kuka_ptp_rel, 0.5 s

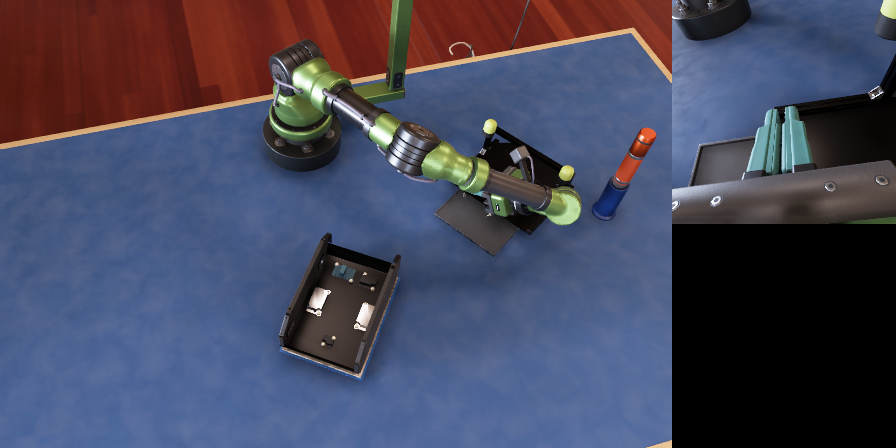R joints -22 82 55 60 -87 153 -23, 216 300 28, -76 -48 -44, -53 85 0, 6. Camera 962 -178 1086, -55 15 -82, 26 97 0

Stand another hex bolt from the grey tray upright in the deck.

PTP_REL {A1 -1.58, A2 -0.98, A3 -2.98, A4 -0.83, A5 3.08, A6 -1.05, A7 -0.72}
GRIP(3.7)
